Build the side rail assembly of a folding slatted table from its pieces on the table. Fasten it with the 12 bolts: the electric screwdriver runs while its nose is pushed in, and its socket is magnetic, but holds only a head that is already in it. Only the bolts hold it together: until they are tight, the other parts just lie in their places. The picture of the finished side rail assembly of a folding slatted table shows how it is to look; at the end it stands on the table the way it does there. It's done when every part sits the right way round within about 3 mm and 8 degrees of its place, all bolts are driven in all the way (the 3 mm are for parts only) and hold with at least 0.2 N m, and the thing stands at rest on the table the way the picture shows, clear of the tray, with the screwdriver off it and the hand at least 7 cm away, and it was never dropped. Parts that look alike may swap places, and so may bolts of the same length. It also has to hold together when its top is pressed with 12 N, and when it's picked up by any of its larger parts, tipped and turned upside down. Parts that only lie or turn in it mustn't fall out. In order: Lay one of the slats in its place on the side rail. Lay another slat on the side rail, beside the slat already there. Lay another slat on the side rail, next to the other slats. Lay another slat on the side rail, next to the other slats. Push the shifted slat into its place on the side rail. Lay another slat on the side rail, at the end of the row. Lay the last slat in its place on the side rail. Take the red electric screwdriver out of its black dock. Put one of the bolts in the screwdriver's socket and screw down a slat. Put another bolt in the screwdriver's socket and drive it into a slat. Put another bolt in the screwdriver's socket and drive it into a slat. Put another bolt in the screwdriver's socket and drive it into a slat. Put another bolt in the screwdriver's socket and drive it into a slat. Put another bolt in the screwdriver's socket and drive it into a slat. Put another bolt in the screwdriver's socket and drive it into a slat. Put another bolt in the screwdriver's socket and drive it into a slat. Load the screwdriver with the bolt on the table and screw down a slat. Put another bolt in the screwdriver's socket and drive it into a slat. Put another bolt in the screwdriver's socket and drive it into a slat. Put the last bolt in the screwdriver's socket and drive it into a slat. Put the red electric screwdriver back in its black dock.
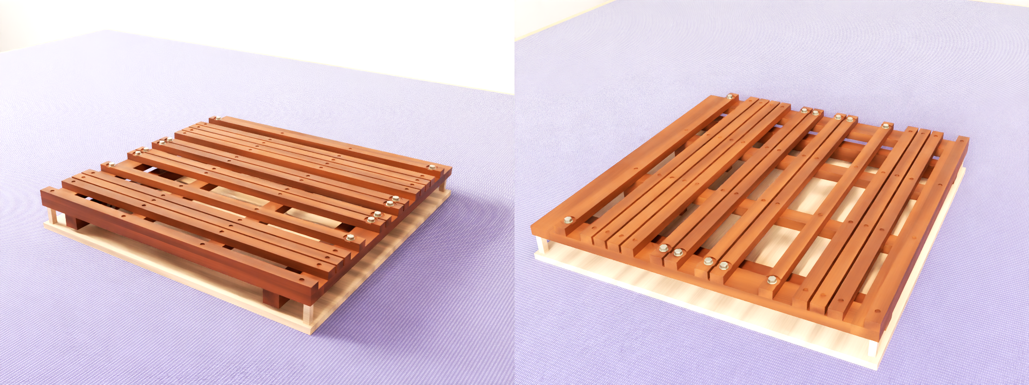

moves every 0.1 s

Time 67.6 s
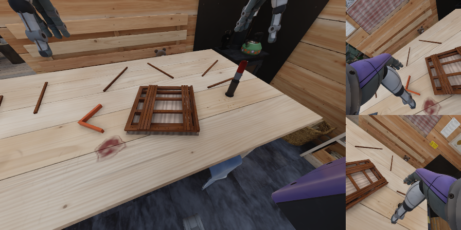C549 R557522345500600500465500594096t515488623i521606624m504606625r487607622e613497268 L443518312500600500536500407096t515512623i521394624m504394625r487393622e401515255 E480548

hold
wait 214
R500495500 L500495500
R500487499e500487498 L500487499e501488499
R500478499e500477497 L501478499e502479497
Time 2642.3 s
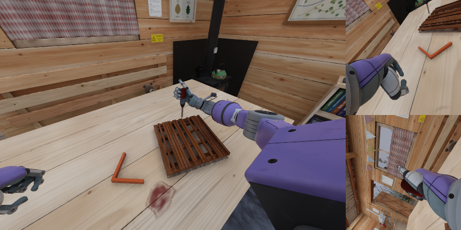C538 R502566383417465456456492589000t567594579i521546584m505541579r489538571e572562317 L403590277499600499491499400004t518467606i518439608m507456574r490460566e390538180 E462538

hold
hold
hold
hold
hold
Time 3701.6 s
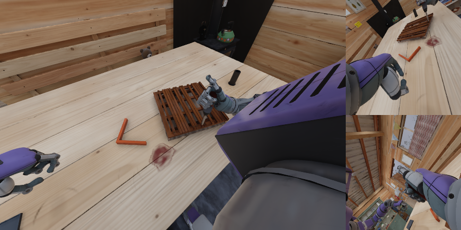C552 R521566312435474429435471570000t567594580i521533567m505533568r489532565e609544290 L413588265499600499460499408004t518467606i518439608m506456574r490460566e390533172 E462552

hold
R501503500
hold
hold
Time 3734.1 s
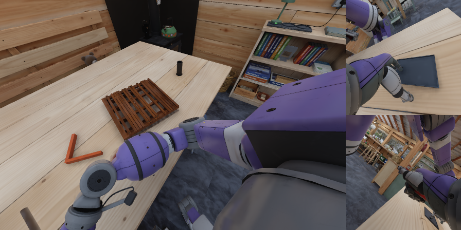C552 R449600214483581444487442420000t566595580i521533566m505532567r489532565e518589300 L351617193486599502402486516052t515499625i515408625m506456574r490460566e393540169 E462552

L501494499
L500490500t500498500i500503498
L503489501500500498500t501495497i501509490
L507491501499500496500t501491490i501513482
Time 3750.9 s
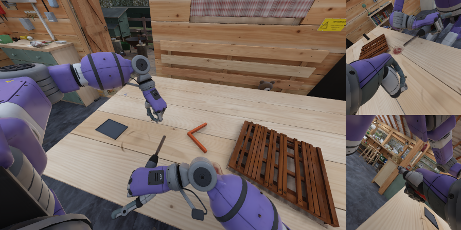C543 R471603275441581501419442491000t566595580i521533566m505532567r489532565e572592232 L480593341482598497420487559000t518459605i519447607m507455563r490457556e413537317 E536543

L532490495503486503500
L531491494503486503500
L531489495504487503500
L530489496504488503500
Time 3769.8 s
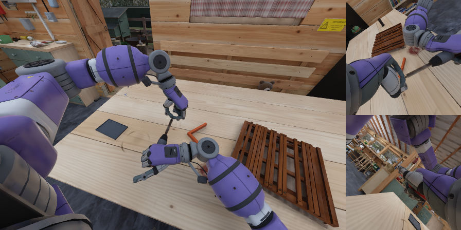C543 R475600294424565504435426481000t566595580i521533566m505532567r489532565e564593237 L501587337476597499408477531000t518459605i519447607m507455563r490457556e422537323 E536543

hold
L500500498t500495497
L500500497
L499500497
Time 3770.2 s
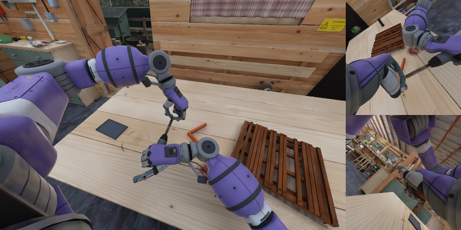C543 R475600294424565504435426481000t566595580i521533566m505532567r489532565e564593237 L501587336476597499408477531000t518459605i519447607m507455563r490457556e422537323 E536543

hold
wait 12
Lt501497498i501503498
Lt500499500i500501500
Lt500501500i500499500
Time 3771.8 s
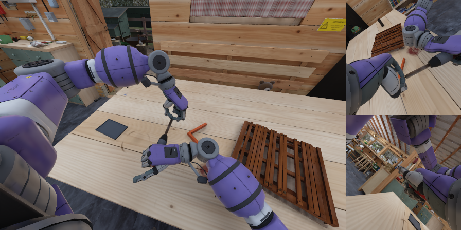C543 R475600294425565505435426481000t566595580i521533566m505532567r489532565e564593237 L501587336476597499408477531000t518459605i519446607m507455563r490457556e422537323 E536543

Lt500502500i500498500
Lt500503500i500497500
Lm500501502r500501502
Lt500502500i499498500m500501505r500501505
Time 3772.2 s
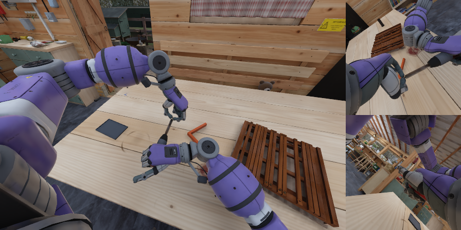C543 R475600294425565504435426481000t566595580i521533566m505532567r489532565e564593237 L501587336476597499408477531000t518462605i519444607m507456564r490458557e422537323 E536543

Lt500502501m500502507r500503506
Lt500504501i499496501m500501507r500502507
Lt500504501m500502504
Lm500500502r500500504
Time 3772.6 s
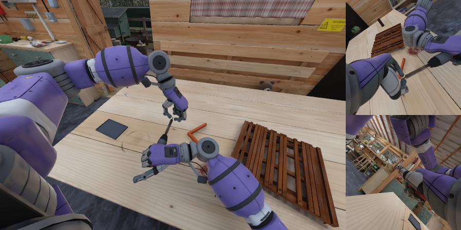C543 R475600294424565504435426481000t566595580i521533566m505532567r489532565e564593237 L501587336476597499408477531002t518466606i518440608m507458571r490460564e422537323 E536543

Li500499500m500500502
Lt500501500
hold
Lm499499502
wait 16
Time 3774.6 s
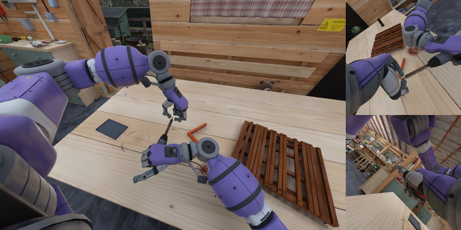C543 R475600294424565504435426481000t566595580i521533566m505532567r489532565e564593237 L501587336476597499408477531004t518467606i518439608m506457574r490460566e422537323 E536543

hold
hold
hold
hold
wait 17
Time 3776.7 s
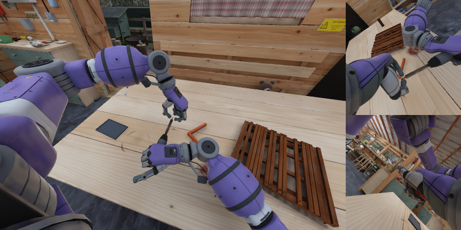C543 R475600294424565504435426481000t566595580i521533566m505532567r489532565e564593237 L501587336476597499408477531004t518467606i518439608m506457574r490460566e422537323 E536543

hold
hold
hold
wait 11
R500500495 L503499504
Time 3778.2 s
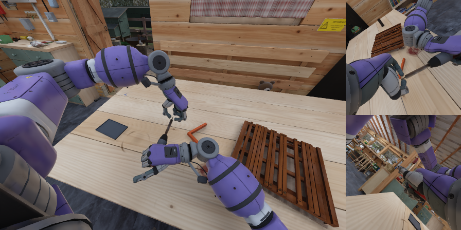C543 R475600294424565504435426481000t566595580i521533566m505532567r489532565e564593237 L501587336476597499408477531004t518467606i518439608m506457574r490460566e422537323 E536543

R499500488 L507498511e509497505
R505498484500503501500 L515499514501498498500
R515493482498506503500 L523501513502493495500
R529487486495511507500 L531505504503487491500
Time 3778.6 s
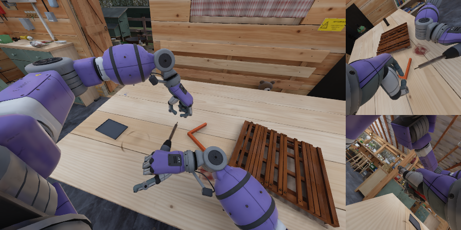C543 R479598287423563508437424487000t566595580i521533566m505532567r489532565e568595230 L508586341481598499405481524004t517467606i518439608m506457574r490460566e426536325 E536543

R540483491492514510500 L538508494504482486500
R548481494490516512500 L536508489503482485500
R549480495490516512500 L527506490502486489500
R551480496489515513500 L517504494501491493500
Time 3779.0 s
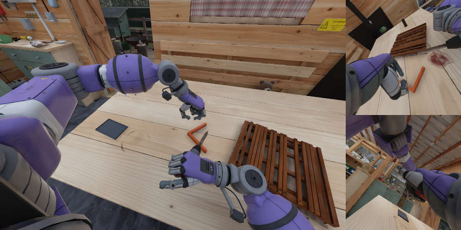C543 R499589285416551518451414512000t566595580i521533566m505532567r489532565e578597212 L522590338497600500400497501004t517467606i518439608m506457574r490460566e427539325 E536543

R550480496489514515500 L508501497
R549480496489514515500e506498460
R548480495488513515500
R548479494488511516500
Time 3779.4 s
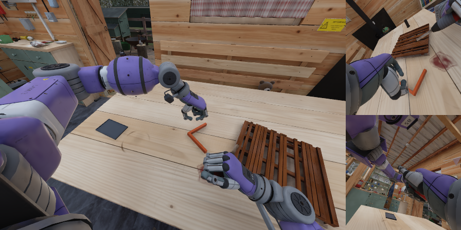C543 R519580283411535528475410535000t566595580i521533566m505532567r489532565e582596195 L524590338499600500400499500004t517467606i518439608m506457574r490460566e427540325 E536543

R548479495488510517500
R549478496487510517500
R549479495487509517500
R549480496488508518500
